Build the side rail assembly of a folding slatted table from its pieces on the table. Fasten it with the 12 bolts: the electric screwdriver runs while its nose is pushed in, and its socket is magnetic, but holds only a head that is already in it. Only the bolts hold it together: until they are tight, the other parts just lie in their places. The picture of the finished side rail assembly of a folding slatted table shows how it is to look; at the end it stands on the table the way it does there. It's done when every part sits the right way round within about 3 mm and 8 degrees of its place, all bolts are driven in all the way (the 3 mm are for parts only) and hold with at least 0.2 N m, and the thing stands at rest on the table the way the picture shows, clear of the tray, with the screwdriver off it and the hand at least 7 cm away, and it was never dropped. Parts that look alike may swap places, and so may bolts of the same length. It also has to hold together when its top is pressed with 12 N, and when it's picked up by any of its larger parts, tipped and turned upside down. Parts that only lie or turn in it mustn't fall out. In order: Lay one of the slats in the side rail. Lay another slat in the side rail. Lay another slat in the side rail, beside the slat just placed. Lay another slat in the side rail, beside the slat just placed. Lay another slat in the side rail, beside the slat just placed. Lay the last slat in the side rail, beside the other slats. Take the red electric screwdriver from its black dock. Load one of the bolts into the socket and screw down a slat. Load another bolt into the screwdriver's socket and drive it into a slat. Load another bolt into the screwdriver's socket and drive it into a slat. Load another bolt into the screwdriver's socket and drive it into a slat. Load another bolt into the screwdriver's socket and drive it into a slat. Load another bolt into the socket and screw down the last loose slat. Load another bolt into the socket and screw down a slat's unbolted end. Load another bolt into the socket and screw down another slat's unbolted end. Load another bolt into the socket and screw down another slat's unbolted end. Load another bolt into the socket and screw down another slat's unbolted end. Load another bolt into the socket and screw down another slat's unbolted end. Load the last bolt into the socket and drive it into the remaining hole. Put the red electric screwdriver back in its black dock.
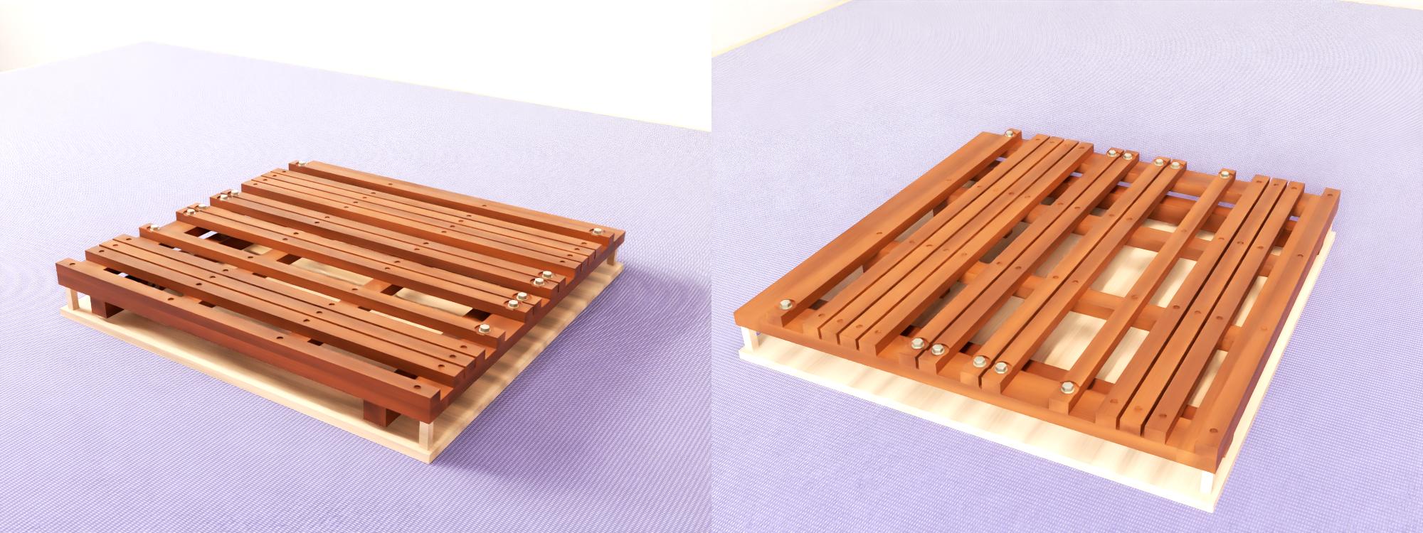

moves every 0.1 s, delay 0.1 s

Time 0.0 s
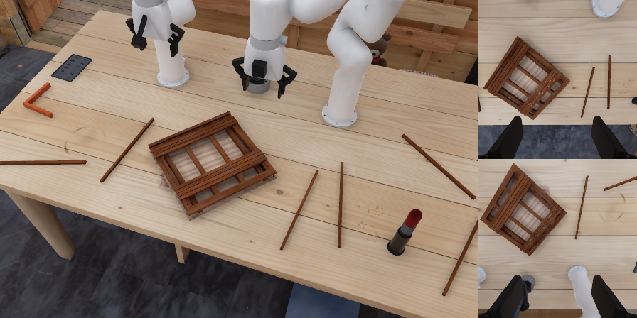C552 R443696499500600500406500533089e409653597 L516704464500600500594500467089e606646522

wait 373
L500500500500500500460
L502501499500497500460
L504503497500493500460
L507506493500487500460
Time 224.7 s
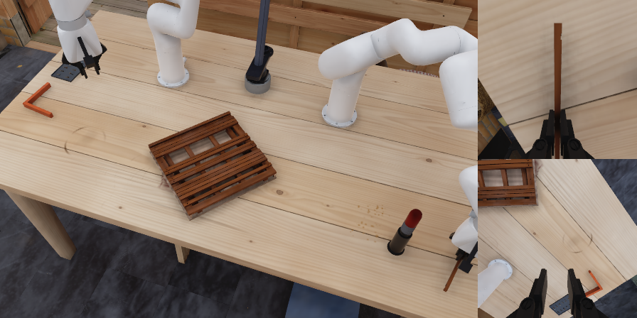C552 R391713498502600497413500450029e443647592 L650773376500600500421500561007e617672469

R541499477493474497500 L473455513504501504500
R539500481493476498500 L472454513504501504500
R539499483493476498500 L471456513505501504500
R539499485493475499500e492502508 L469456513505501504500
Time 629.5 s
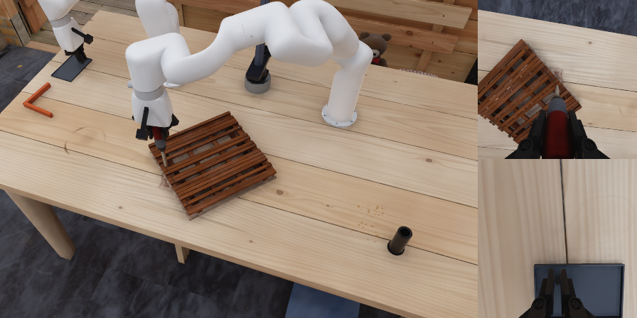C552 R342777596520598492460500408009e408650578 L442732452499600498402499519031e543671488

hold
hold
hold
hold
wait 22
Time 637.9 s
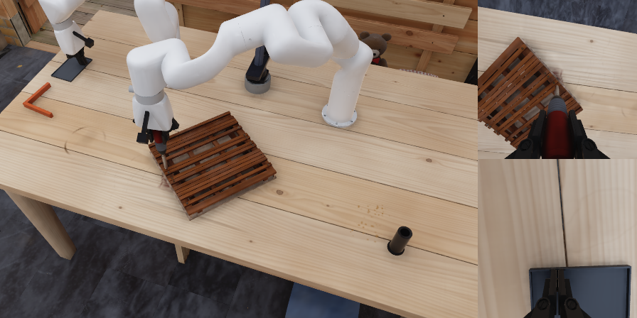C552 R342781596518598490458499409002e405651577 L442737453499600498402499519031e543672488

L500503499
L500504500
L500506500
hold
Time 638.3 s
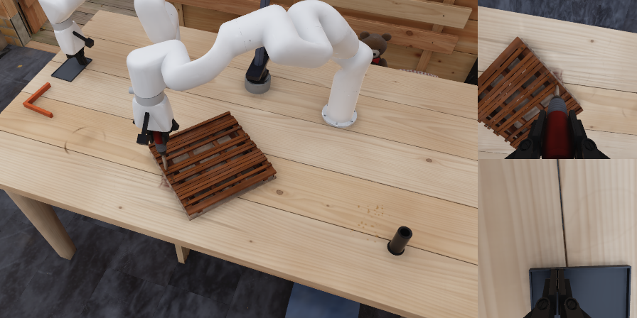C552 R342781596518598490458499409002e405651577 L442737452499600498402499519031e543672488

L500506500
hold
hold
hold
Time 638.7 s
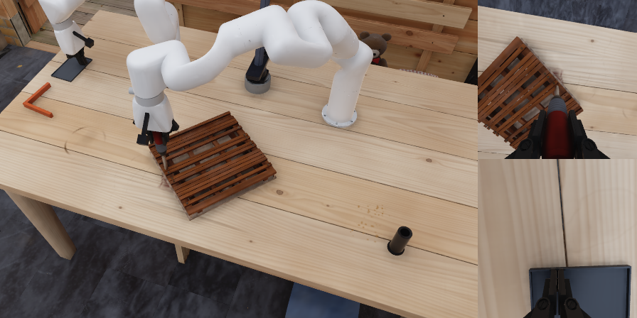C552 R342781596518598490458499409002e405651577 L442738452499600498402499519031e543672488

hold
Le500497504
L501506500
L500506500
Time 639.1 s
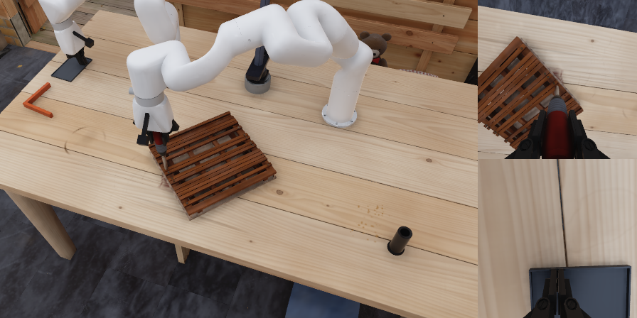C552 R342781596518598490458499409002e405651577 L442738452499600499402499519031e543672488

R500499500
R500494501 L500506500
R499488500500499500500 L501507500
R498484496499496500500
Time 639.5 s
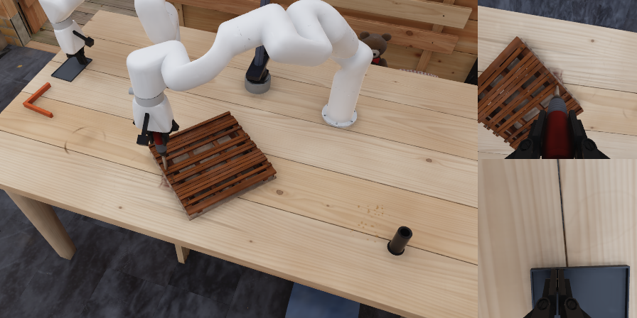C552 R342780596518598490458499409002e406651578 L442738452499600498402500519031e543672489

R499484488499491498500
R499488479498485497500
R499491471497478496500
R500492465495473494500 L500507500
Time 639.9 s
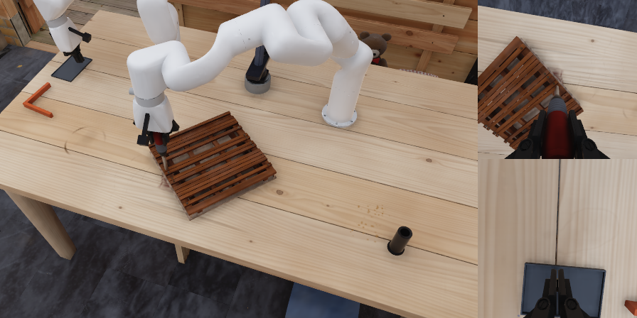C552 R342774589522597491475497403002e410649577 L442738452499600499402499519031e543672489

R501491463493470493500
R504491461492469493500
R506490462491470493500
R510492464491470493500 L501507500
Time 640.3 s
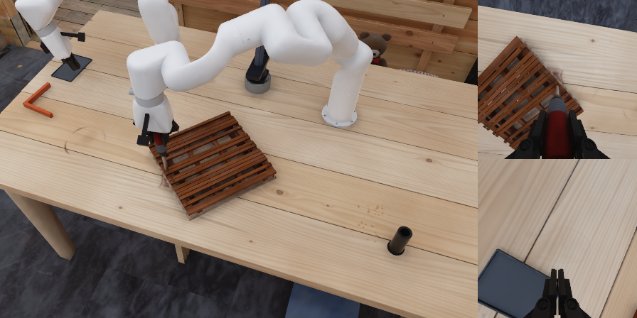C552 R343770573534594495518488402002e408650574 L442739452499600498402500519031e543672489

R511493465489470492500
R512493466489471492500
R513493468488472492500
R515493467486472492500 L500507500
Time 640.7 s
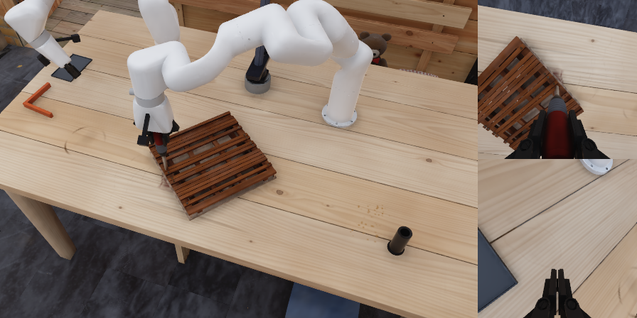C552 R348767558546589499556470423002e406651570 L442739452499600498402499519031e543672489

R519495469486472490500
R521496471486473491500
R522497471484474491500
R522497472483475490500
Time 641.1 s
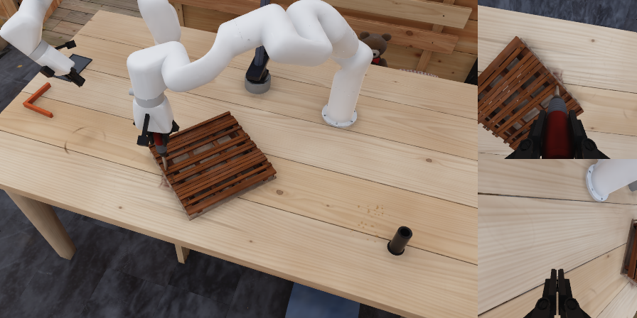C552 R356764545557582502576448461002e404652567 L442739452499600498402500519031e543672489

R524497473483475490500 L501507500
R526497472482475490500
R527497473481476490500
R530498475480477489500e494503498
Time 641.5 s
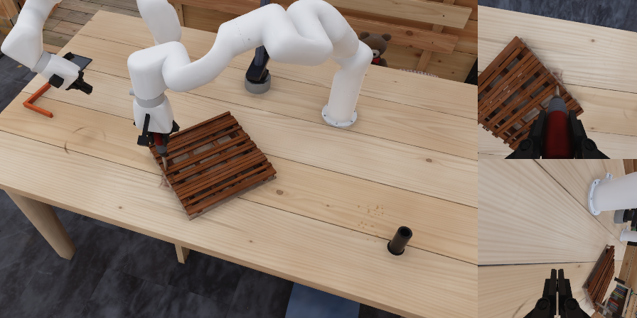C552 R367763533567574506573432506002e402653565 L442739452499600498402499519031e543671489

R532498476480478489500 L500507500
R534500478479479489500
R537500477478479488500
R538501479478481488500
